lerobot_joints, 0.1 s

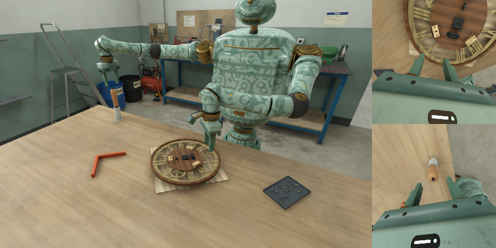R joints 61 85 -35 59 125 -129 -67, 366 -708 243, 0 1 -100, -100 9 0, 60. L joints 78 5 -75 80 108 -121 -115, 499 -20 122, 0 0 -100, -73 -69 0, 47. Torso joints 287. Base. Camera 1102 233 578, -75 -45 -49, -51 86 -1
{"right_j1.pos": 61.2, "right_j2.pos": 84.6, "right_j3.pos": -35.4, "right_j4.pos": 59.3, "right_j5.pos": 125.3, "right_j6.pos": -128.6, "right_j7.pos": -66.7, "right_grip.pos": 55, "left_j1.pos": 78.5, "left_j2.pos": 5.1, "left_j3.pos": -75.1, "left_j4.pos": 79.5, "left_j5.pos": 108.5, "left_j6.pos": -121.1, "left_j7.pos": -115.2, "left_grip.pos": 42, "t1.pos": 286.8, "forward.pos": 0.0, "left.pos": 0.0, "turn_left.pos": 0.0}

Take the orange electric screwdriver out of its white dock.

{"right_j1.pos": 63.3, "right_j2.pos": 83.0, "right_j3.pos": -34.6, "right_j4.pos": 55.9, "right_j5.pos": 122.4, "right_j6.pos": -130.0, "right_j7.pos": -65.6, "right_grip.pos": 55, "left_j1.pos": 78.5, "left_j2.pos": 5.1, "left_j3.pos": -75.1, "left_j4.pos": 79.4, "left_j5.pos": 108.5, "left_j6.pos": -121.1, "left_j7.pos": -115.2, "left_grip.pos": 42, "t1.pos": 286.8, "forward.pos": 0.0, "left.pos": 0.1, "turn_left.pos": 0.0}
